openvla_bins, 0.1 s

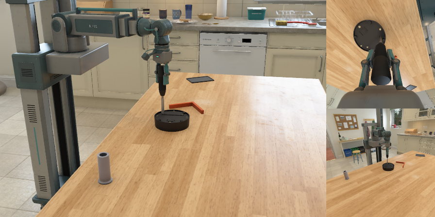R -3 -124 1665, 1 94 34, -70 -24 67, 33. Base. Camera 674, -2 -93 -36

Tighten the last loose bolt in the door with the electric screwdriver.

128 129 128 128 128 128 62 128 128 128
